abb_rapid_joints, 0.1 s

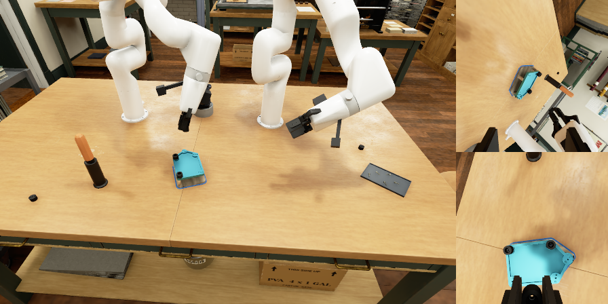R joints 62 9 -10 110 -21 70 140, 409 6 972, 22 -31 -93, -96 -23 -15, 20. L joints -41 0 7 131 51 87 -15, 440 359 985, 13 -85 -50, 59 -34 73, 64. Camera 1093 190 1427, -76 -5 -64, -7 100 1
T_ROB_R: MoveAbsJ [62.4,8.5,-9.7,110.2,-21.1,69.7,139.7], vmax, fine, tool0;
T_ROB_R: g_MoveTo 19.8;
T_ROB_L: MoveAbsJ [-41.4,0.0,7.3,130.6,51.5,87.3,-14.6], vmax, fine, tool0;
T_ROB_L: g_MoveTo 64.4;

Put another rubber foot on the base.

T_ROB_R: MoveAbsJ [61.6,15.3,-9.5,107.8,-13.5,71.3,148.3], vmax, fine, tool0;
T_ROB_R: g_MoveTo 0.0;
T_ROB_L: MoveAbsJ [-43.2,-2.5,5.0,131.9,43.9,83.9,-28.0], vmax, fine, tool0;
